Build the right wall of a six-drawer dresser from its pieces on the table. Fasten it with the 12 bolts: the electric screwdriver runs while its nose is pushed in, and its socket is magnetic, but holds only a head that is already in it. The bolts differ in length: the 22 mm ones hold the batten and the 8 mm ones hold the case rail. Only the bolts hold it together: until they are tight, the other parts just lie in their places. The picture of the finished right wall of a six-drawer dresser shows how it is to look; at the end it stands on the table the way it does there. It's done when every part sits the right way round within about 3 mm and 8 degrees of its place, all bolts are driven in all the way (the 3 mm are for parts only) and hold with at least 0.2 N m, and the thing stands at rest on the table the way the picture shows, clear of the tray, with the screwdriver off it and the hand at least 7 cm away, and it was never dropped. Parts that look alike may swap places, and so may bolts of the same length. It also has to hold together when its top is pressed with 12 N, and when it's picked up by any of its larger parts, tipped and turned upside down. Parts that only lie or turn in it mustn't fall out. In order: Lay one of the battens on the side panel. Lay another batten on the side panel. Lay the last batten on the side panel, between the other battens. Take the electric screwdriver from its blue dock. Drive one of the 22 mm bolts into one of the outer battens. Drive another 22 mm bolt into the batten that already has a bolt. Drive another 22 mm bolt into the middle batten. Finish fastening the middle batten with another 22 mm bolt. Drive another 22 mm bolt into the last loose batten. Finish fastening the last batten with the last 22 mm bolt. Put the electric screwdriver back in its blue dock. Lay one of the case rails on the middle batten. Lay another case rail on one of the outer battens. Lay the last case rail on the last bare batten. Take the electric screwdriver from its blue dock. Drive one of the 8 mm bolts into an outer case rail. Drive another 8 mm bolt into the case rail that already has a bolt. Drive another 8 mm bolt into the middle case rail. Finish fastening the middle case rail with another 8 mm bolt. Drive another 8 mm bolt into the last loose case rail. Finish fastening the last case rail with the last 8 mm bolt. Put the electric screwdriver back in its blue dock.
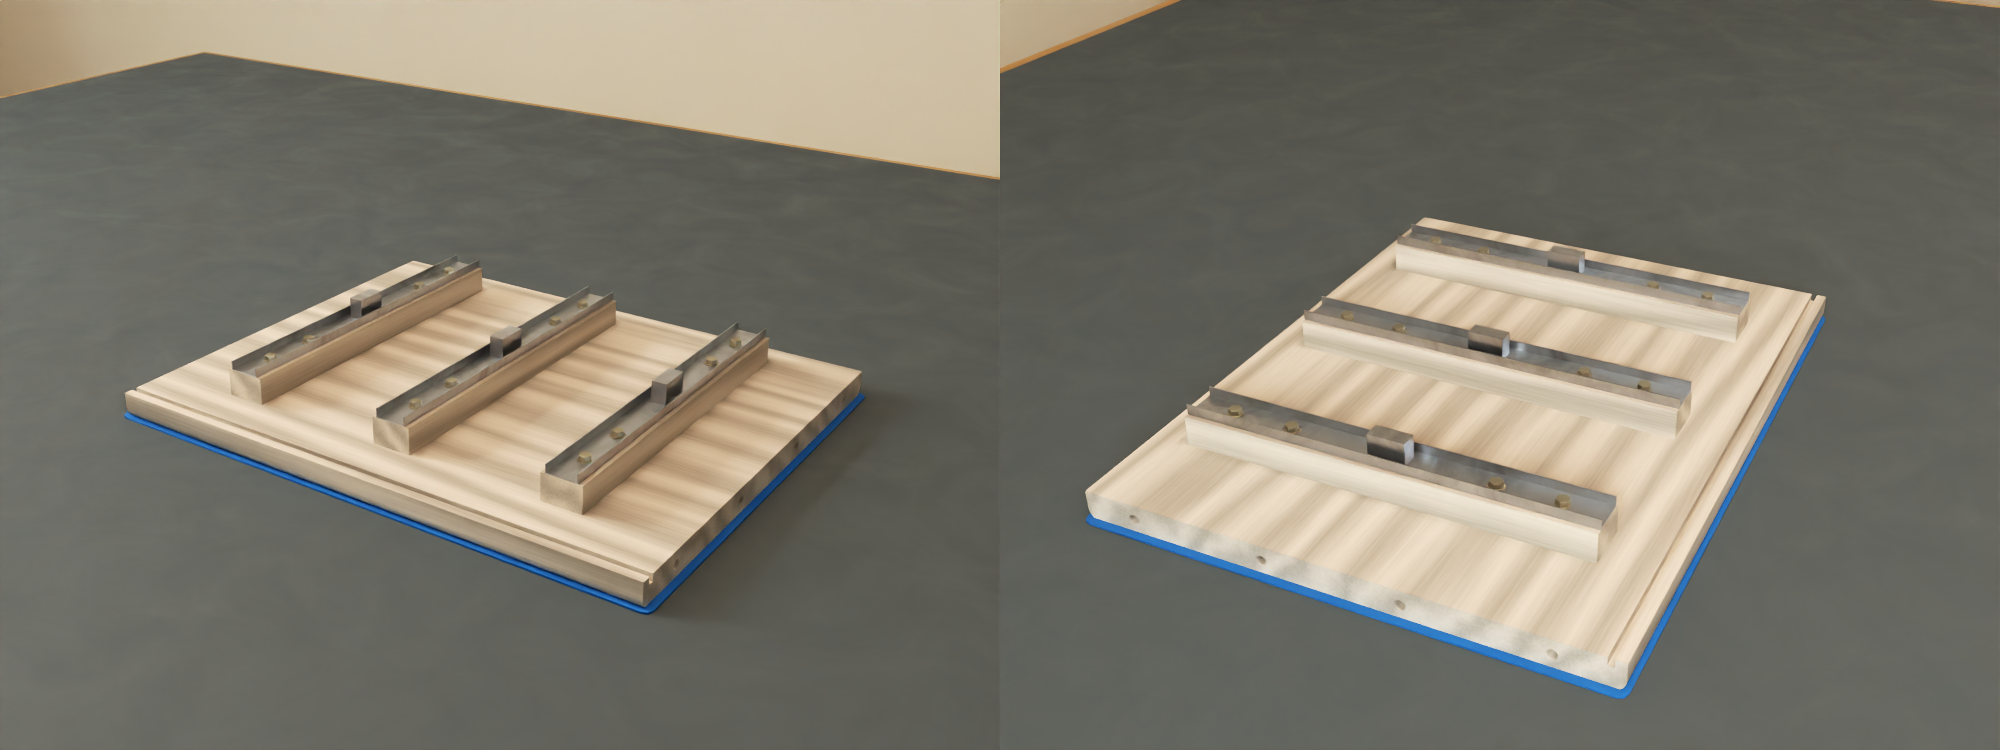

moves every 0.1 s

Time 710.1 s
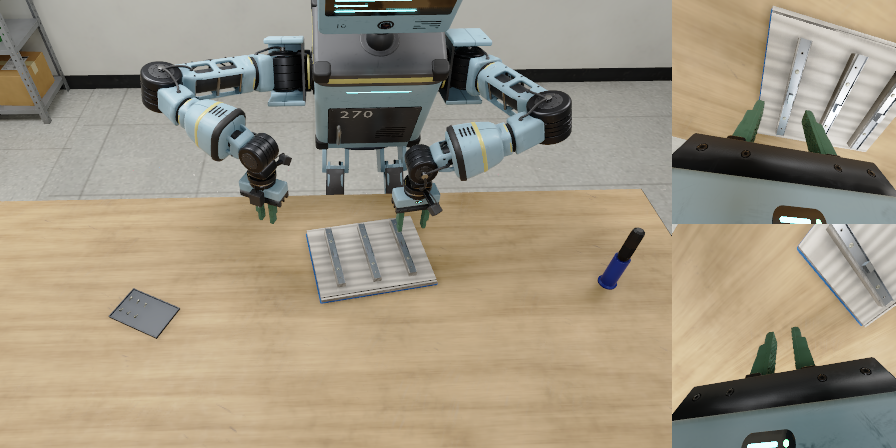C547 R458743482500600500591500459022e396672526 L553749484500600500402500482054e626672499

L536463494500501500500
L535463493500501500500
L534463494e527483523
L534463494500502499500
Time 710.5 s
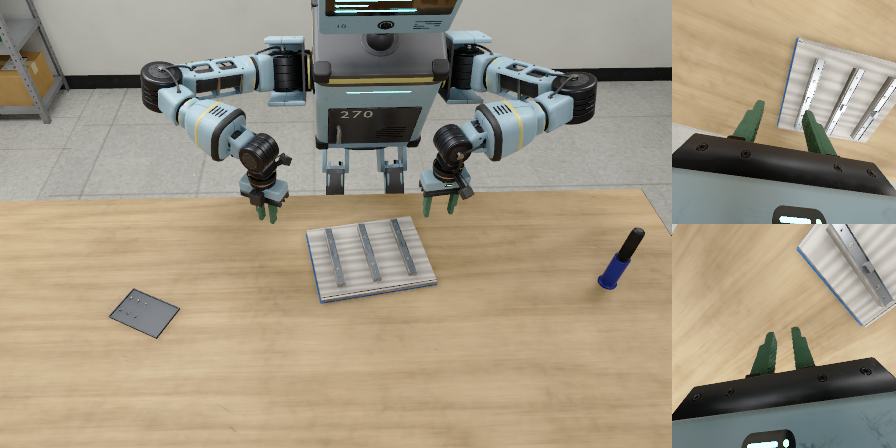C547 R458743482500600500591500459022e396672526 L568733481500600500401500483054e639665509

L536465493
L538466491
L542469490501501500500
L545471490501502500500e521496524
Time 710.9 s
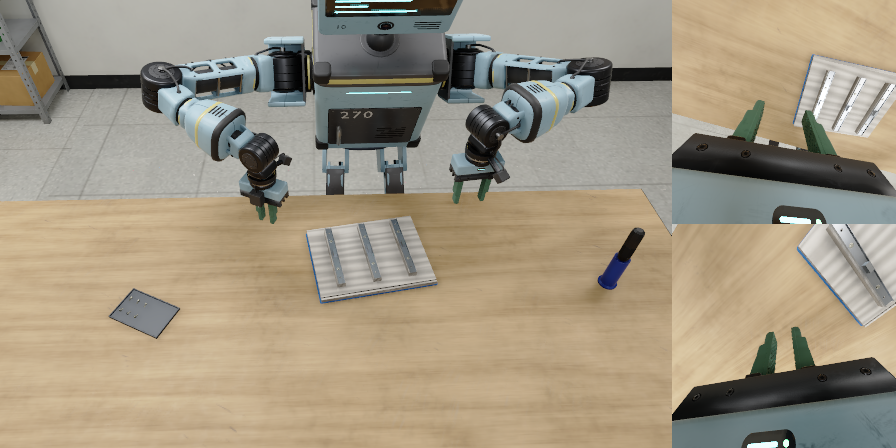C547 R458743482500600500591500459022e396672526 L584718478500600500401500486054e650662519

L545471490
L544473491500501499500
L544476491500502499500
L545478490
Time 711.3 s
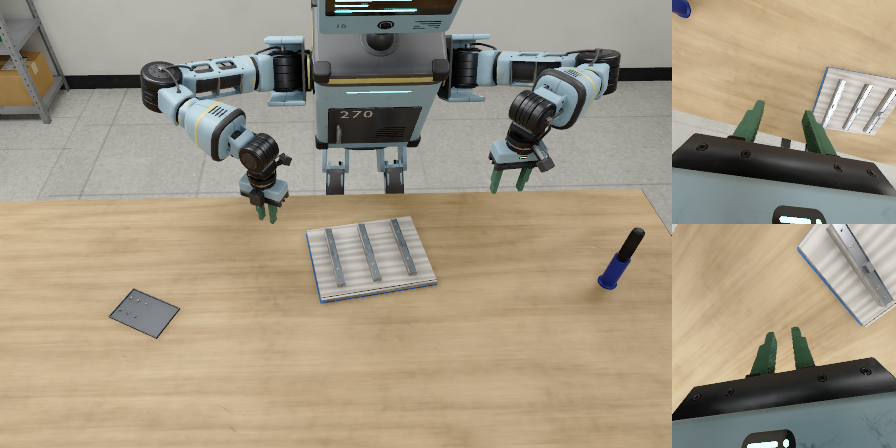C547 R458743483500600500591500459022e396672526 L604706474500600501401500488054e657662529

L547482490500501499500e510500516
L548486490500502499500
L549490489
L550496489500502500500
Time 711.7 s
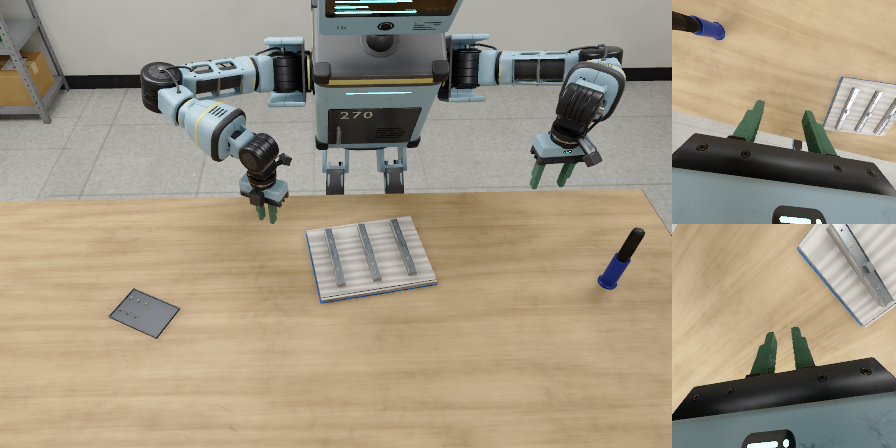C547 R458743483500600500591500459022e396672526 L624700469500600500400500491054e662663534

L552502491e507505510
L552505492500501499500
L550509492499502499500
L549515492
